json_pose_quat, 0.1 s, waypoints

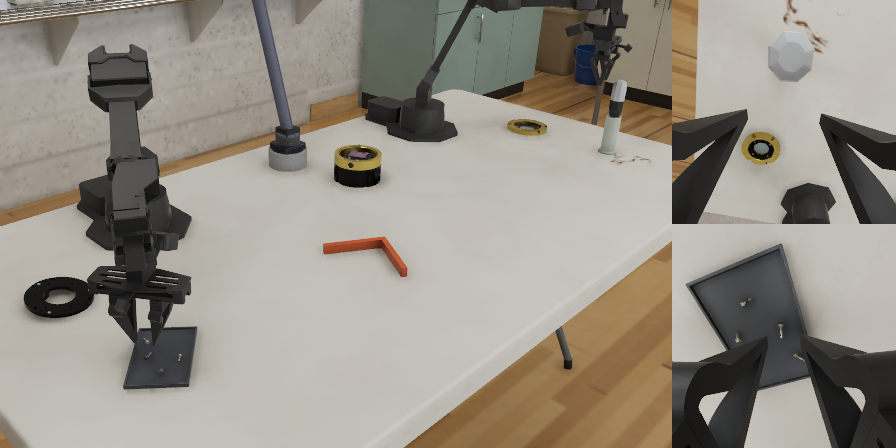R 459 -695 42, -1 1 -100, -82 -57 0, 30. L 470 708 199, 0 -1 -100, 26 -97 1, 66. Camera 1310 -1138 703, -63 63 -45, 70 71 2
{"right": {"position": [0.459, -0.695, 0.042], "rotation": [0.002, -0.886, 0.463, 0.004], "gripper": 0.030}, "left": {"position": [0.470, 0.708, 0.199], "rotation": [0.003, 0.992, 0.129, 0.000], "gripper": 0.066}}

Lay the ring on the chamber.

{"right": {"rotation": [0.002, -0.886, 0.463, -0.001]}, "left": {"position": [0.426, 0.710, 0.202], "rotation": [0.003, 0.985, 0.175, 0.002]}}
